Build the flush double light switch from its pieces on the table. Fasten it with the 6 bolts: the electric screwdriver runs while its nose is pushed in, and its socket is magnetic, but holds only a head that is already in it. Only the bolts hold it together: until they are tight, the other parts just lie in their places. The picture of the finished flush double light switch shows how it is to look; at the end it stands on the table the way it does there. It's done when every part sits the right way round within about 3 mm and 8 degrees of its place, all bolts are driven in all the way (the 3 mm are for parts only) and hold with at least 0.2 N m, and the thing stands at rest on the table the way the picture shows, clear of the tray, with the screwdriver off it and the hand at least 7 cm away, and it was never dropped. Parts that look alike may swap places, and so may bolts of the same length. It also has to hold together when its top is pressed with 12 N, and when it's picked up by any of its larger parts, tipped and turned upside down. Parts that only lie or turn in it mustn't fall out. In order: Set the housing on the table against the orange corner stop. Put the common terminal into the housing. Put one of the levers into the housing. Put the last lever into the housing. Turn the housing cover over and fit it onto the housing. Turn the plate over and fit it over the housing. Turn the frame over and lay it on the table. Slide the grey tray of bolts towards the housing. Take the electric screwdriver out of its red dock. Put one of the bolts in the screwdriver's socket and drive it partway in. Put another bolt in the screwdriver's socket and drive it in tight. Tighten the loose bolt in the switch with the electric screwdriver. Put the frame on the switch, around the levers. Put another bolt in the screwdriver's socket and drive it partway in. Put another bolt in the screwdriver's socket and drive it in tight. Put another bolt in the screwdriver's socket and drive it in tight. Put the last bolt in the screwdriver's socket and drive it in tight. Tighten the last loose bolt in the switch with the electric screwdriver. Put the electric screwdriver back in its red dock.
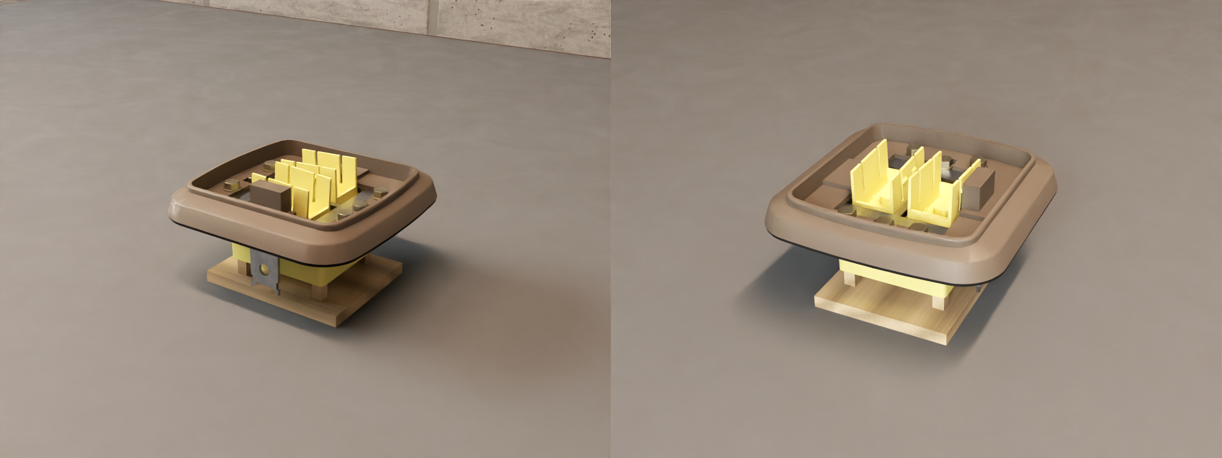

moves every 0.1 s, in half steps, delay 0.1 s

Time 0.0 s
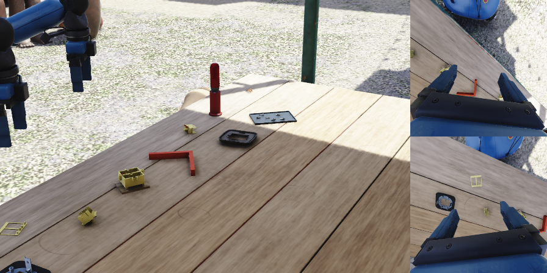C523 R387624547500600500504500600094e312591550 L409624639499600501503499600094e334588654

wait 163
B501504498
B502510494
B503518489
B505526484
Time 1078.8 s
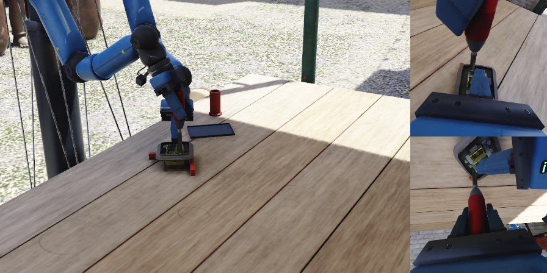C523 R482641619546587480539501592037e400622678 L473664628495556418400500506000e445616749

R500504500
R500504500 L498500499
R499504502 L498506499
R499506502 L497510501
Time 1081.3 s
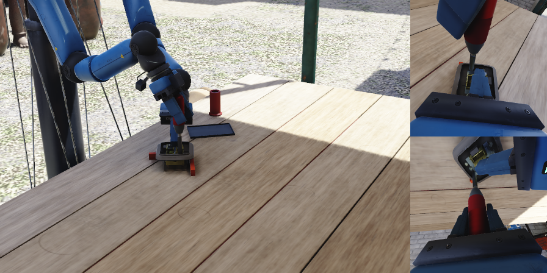C523 R482644619546586479539501592037e399622679 L473666627495555417400500506000e445615748

hold
hold
hold
hold
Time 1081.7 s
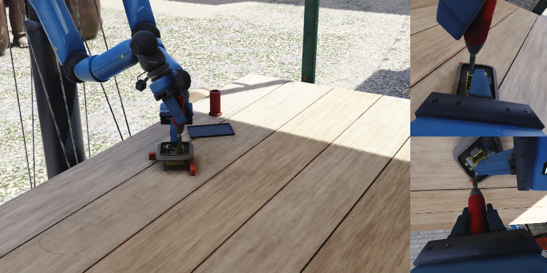C523 R482644619546586479538501592037e399622679 L473666627495555417400500506000e445615748

hold
hold
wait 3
R501508498
R501504498
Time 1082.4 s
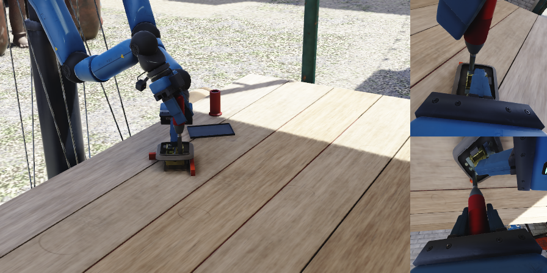C523 R482644619546586479539501592037e399622679 L473666627495555417400500506000e445615748

R501504498
R500504500
hold
hold
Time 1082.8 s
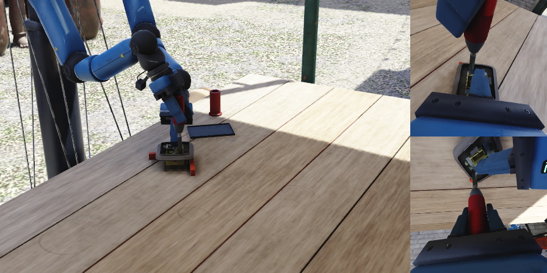C523 R482643619547586479539501592037e399622679 L473666627495555417400500506000e445615748

hold
hold
hold
hold
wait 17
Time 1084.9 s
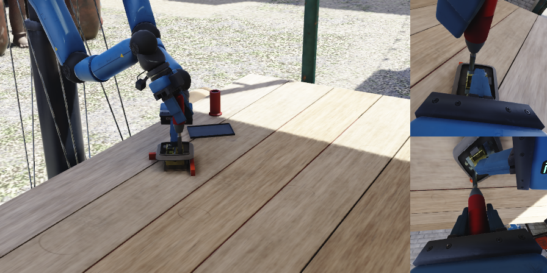C523 R482643619547586479539501592037e399622679 L473666627495555417400500506000e445615748

hold
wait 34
R502504501502498501500
R502504501502496501500
R502500501502496501500
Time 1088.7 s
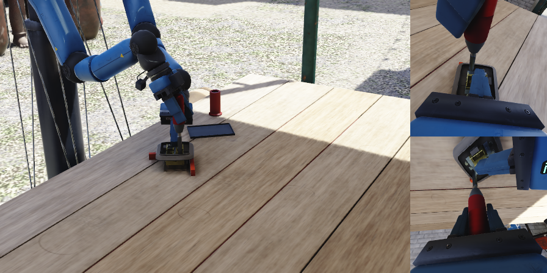C523 R482643619547586479538501592037e399622679 L473666627495555417400500506000e445615748

R500496500504496502500
R500492500504496502500
R500486500
R500484500
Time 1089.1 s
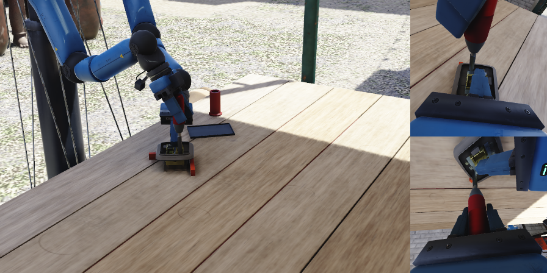C523 R482643619547586481535501594037e399622679 L473666627495555417400500506000e445615748

R502484496
R502488496
hold
R501498498
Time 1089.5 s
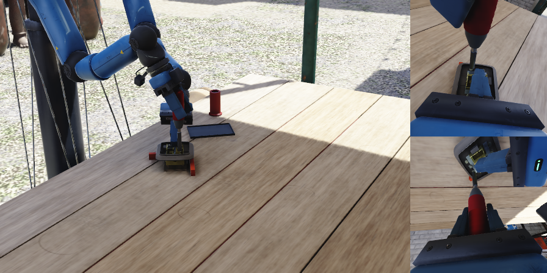C523 R482640620547587482535500594037e400621678 L473666627495555417400500506000e445615748

R501498498
hold
hold
hold
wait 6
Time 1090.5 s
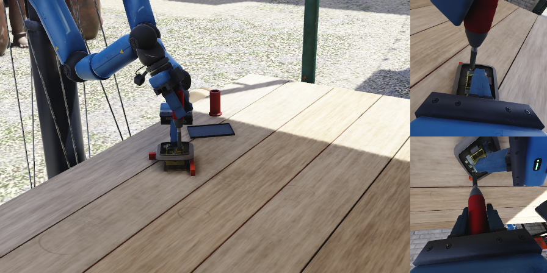C523 R482640620547587482535500594037e400621678 L473666627495555417400500506000e445615748

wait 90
R501498498
R503492499 L499512502
R503486499 L499508502
R500482500 L499496502
R500480500 L499482506
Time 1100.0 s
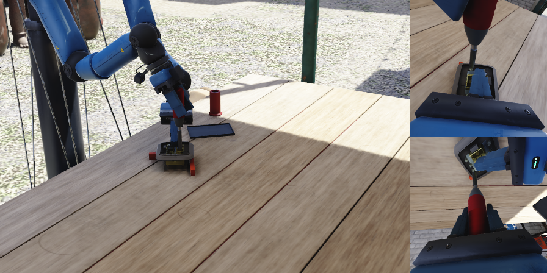C523 R482638619547587482535500594037e400621677 L473666627495556417400500506000e445615748

R500482500 L500460515
R499486502 L500446529500500500540
L502438549
L509436566
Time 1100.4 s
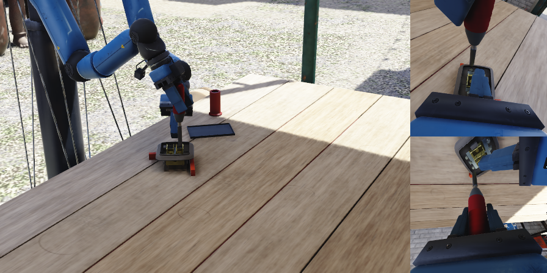C523 R482635619547587482535500594037e401620676 L473658630495556418400499506000e443619752

L522442572
L536452574
L554462574
L568468571
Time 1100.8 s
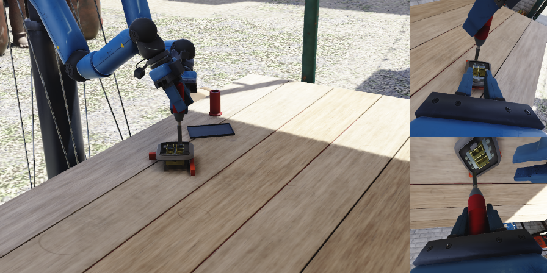C523 R482635619547587482535500594037e401620676 L479645648495556418400499506040e443626766

L573472571
R500498504500498500500 L574476574
R502496519500496500500 L573476576
R508494541500492500500 L572474577
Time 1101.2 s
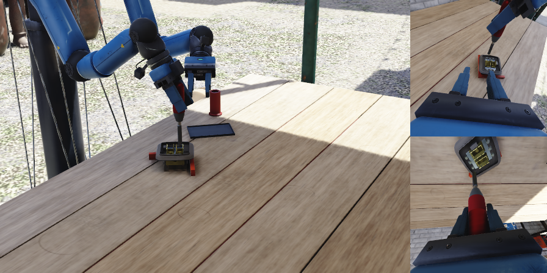C523 R483635620547587483534500594037e401620677 L495639664495556418400499506040e447626772

R514492566500488500500 L570472577
R520492584500484500500 L570472577
R524492597500480500500 L571470575
R525492604500478500500 L570472572
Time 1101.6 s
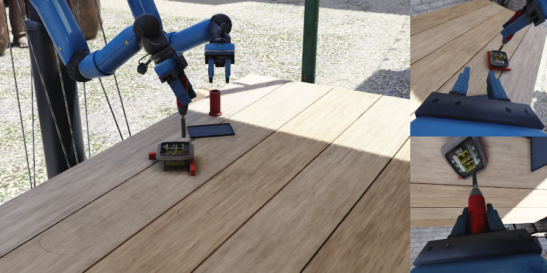C523 R486634633548587486527500596037e401622682 L509633679495556417400499506040e452626775

R524492606500478500500 L571474570
R524494606500478500500 L567476569
R525496608500478500500 L557478557
R525494608500478500500 L541484541
